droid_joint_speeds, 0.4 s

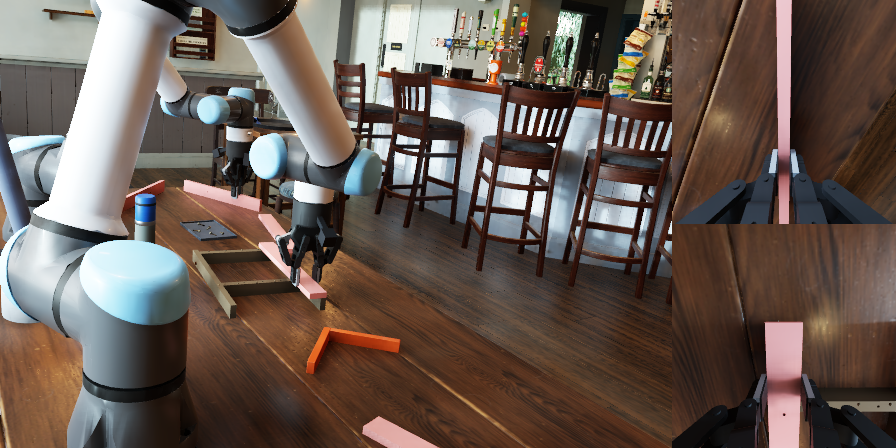R joints 24 18 117 135 90 121, 475 -90 812, 0 0 -100, -99 12 0, 34. L joints -32 26 106 132 90 -97, 623 613 806, 0 0 -100, 90 43 0, 10. Camera -118 -1096 1239, 52 81 -27, 85 -52 10

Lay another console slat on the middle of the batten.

[0.01, 0.00, -0.01, -0.01, 0.01, 0.01, 0.43, 0.00, 0.00, 0.00, 0.00, 0.00, 0.00, 1.00]
